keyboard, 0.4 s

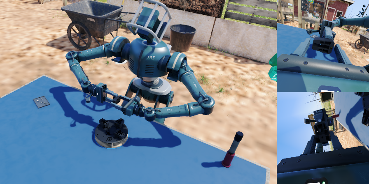R -79 768 1022, 87 0 -49, 0 100 0, 41. L -67 769 1002, -87 -1 48, 48 0 87, 74. Base. Camera 980, 4 57 82, 100 -7 0

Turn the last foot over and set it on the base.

R> x9 L> a1 x27
